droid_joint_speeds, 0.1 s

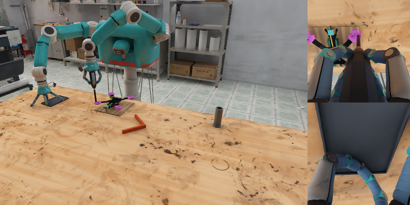R joints 83 50 -119 71 -61 40 160, 536 -330 2, 7 11 -99, 73 68 12, 0, tips 0 -6 110, 96 0 108, 0 7 111, -94 0 111. L joints 123 14 -128 77 -34 51 6, 471 7 180, 0 0 -100, 67 -74 0, 27, tips 0 20 122, 20 0 121, 0 -20 122, -20 0 122. Torso joints 439. Base. Camera 1450 790 635, -83 -34 -44, -38 93 0

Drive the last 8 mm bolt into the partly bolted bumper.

[0.00, 0.00, 0.00, -0.01, 0.00, 0.00, 0.00, 1.00, 0.000, 0.000, 0.000, 0.000, 0.000, 0.000, 0.000, -0.001, -0.010, 0.010, 0.000, 0.010, -0.02, -0.01, -0.01, 0.00, -0.01, -0.02, 0.00, 0.91, 0.000, 0.000, 0.000, 0.000, 0.000, 0.000, 0.000, 0.000, 0.000, 0.000, 0.000, 0.000, 0.000, 0.000, 0.000, 0.00]
